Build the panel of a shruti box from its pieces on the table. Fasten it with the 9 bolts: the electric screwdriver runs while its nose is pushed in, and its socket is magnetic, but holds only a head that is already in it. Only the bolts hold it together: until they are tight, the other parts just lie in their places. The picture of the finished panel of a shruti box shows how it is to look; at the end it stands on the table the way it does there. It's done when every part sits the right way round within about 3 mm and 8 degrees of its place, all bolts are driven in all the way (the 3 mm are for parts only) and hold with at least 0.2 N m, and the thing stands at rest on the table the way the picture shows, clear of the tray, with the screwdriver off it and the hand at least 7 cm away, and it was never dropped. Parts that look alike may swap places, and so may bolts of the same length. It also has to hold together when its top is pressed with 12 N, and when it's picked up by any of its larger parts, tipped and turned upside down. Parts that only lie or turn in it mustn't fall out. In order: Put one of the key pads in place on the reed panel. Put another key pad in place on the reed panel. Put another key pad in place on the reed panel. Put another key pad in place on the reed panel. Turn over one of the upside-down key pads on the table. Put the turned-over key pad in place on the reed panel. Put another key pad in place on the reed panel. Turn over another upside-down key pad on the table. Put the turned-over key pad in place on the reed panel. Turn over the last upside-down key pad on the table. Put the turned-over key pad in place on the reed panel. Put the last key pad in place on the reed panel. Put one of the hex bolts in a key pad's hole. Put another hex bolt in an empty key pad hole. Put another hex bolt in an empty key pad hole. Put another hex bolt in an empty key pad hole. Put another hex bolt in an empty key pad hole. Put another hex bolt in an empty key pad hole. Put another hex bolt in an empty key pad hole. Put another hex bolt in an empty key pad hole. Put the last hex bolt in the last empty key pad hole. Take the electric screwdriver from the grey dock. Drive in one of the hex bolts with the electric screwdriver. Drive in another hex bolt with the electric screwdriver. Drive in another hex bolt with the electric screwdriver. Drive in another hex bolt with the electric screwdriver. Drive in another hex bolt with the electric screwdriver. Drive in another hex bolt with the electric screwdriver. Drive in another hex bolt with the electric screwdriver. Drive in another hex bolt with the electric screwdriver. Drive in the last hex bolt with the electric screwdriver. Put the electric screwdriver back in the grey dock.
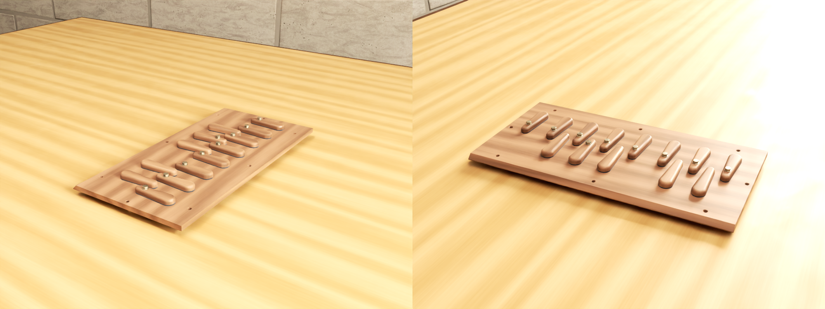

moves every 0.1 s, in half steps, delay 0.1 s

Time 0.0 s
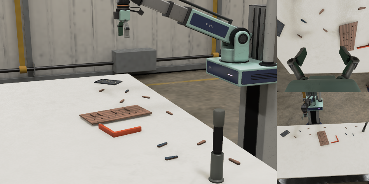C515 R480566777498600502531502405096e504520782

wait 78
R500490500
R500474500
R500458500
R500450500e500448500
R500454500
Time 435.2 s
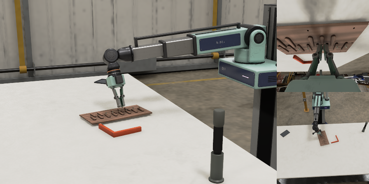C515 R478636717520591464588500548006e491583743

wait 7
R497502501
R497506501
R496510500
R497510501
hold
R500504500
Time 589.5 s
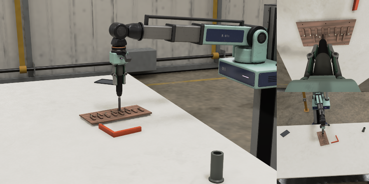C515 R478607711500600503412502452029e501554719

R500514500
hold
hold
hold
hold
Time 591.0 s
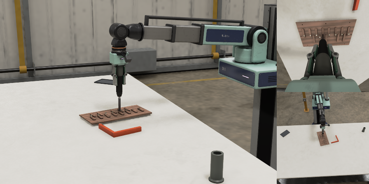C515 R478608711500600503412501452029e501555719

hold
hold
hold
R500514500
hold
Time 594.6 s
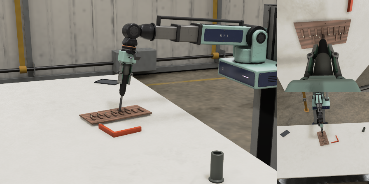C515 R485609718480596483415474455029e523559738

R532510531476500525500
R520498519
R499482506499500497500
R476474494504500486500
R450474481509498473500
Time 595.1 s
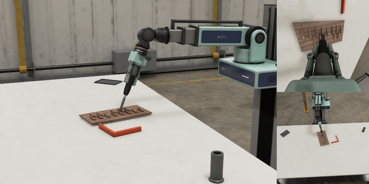C515 R490609723469591471418459459029e530560746

R428476471514496462500
R413480465515496454500
R407486462516494452500
R418492469514494458500
R434496476512496466500
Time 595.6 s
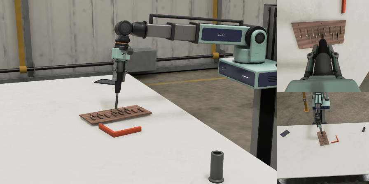C515 R473605716498598480412489454029e495553734

R461498485507498479500
R481498494
hold
R500498500
hold
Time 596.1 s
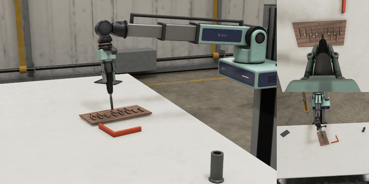C515 R466605714510598484412502452029e484553730

hold
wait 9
R499502502
R501506503
R501508503
hold
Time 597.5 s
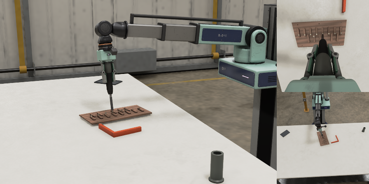C515 R466606714510598484412502452029e484554730

R502502501
R500502500
R500504500
R500498500
hold
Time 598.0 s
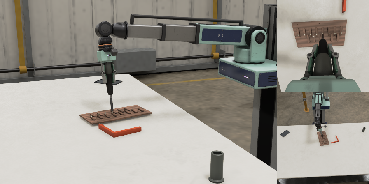C515 R466607714510598484412501452029e484554731

hold
hold
hold
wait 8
R503500499
R503502497
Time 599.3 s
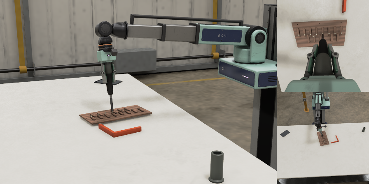C515 R466607714510598484412502452029e485554730

R505502493
R505502493
R504502491
R506502492503500499500
R507498488508500501500
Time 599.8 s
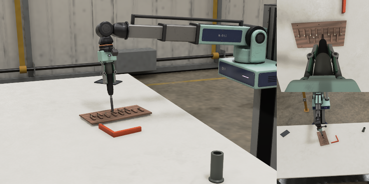C515 R467607713509598484412501453029e486554729

R512498481513500506500
R514498478517500507500
R515500476518500508500
R514500478518498508500
R513502480518498508500
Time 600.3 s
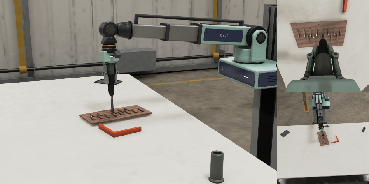C515 R469606709503600495412501453029e492553719

R508500486513500506500
R503500493
hold
R499500502
hold
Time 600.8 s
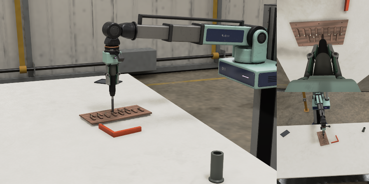C515 R470606706500600502412501453029e494553715

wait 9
R500502500
R500506500
R500510500
hold
R500510500
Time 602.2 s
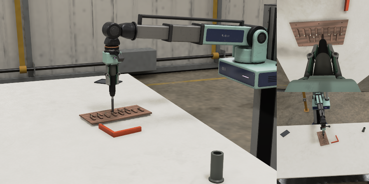C515 R470607706500600502412501453029e494553715

R500510500
R500512500
hold
R500510500
R498512499
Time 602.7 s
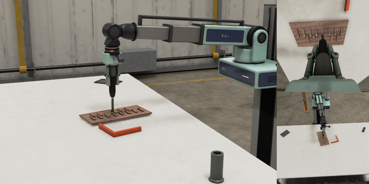C515 R470607706499600502412501453029e494554715

hold
hold
R499514502
hold
hold
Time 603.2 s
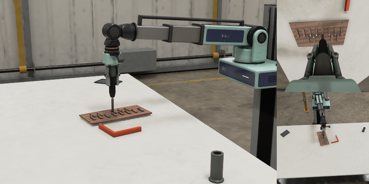C515 R470607706500600502412501453029e494554715

hold
R498512499
hold
R498514499
hold
